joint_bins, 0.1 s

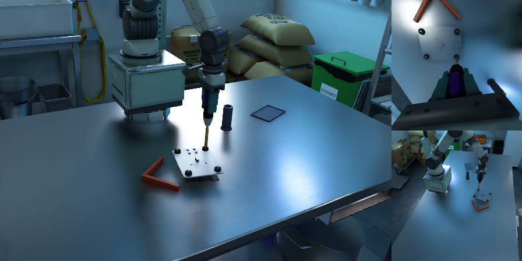R joints 8 33 21 116 -20 35 -62, 425 34 200, 0 0 -100, -100 4 0, 32. Camera 1450 -645 749, -75 47 -46, 50 86 6

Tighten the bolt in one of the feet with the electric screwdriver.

128 128 128 129 128 128 128 0
